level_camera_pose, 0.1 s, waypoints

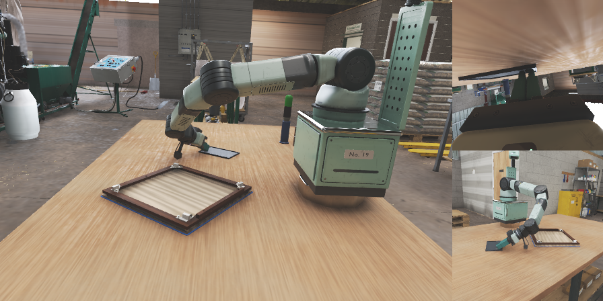R -70 373 1260, 45 54 71, -85 0 53, 6. Camera 396, 2 29 96, 100 -5 0
R483593565545554571415500553006

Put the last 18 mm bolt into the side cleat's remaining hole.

R483593565545554571415500553000
